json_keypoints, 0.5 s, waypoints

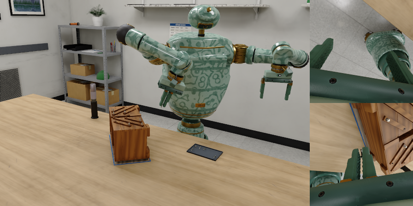R 421 -272 245, -15 -34 -93, -2 -94 35, 6. L 454 250 273, -1 0 -100, -34 -94 1, 100. Base. Camera 1535 -492 626, -94 15 -32, 16 99 2
{"right": {"points": [439.0, -230.9, 356.8, 421.6, -259.7, 240.8, 421.0, -284.2, 249.9]}, "left": {"points": [455.0, 250.2, 392.6, 434.1, 193.5, 272.9, 474.3, 306.2, 272.2]}, "base": [0.0, 0.0, 0.000]}

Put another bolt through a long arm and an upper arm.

{"right": {"points": [452.8, -359.2, 331.7, 398.4, -375.4, 225.5, 403.5, -394.7, 227.8]}, "left": {"points": [455.1, 249.7, 392.5, 434.3, 193.1, 272.8, 474.6, 305.8, 272.3]}, "base": [-0.1, -0.1, 0.000]}
